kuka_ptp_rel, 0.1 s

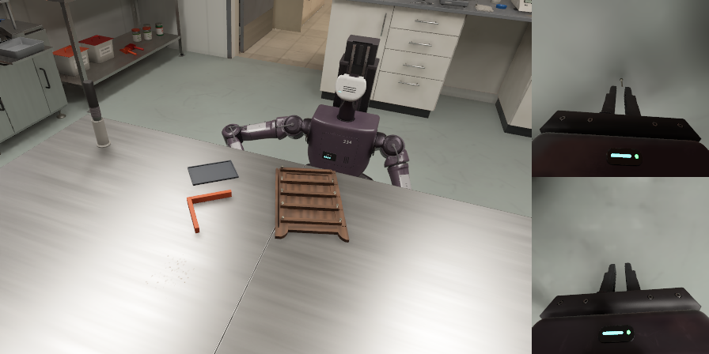R joints 41 73 -55 114 -83 -17 -24, 370 -334 232, 0 -1 -100, -50 -87 1, 16. L joints 40 28 -58 59 -69 -32 -31, 479 198 44, -6 -8 -100, 75 -67 1, 14. Torso joints 120. Base. Camera 1591 126 1490, -76 -24 -60, -33 94 4

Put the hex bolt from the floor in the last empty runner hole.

L: PTP_REL {A1 -0.05, A2 -0.56, A3 0.47, A4 -0.66, A5 -0.20, A6 -0.56, A7 2.31}
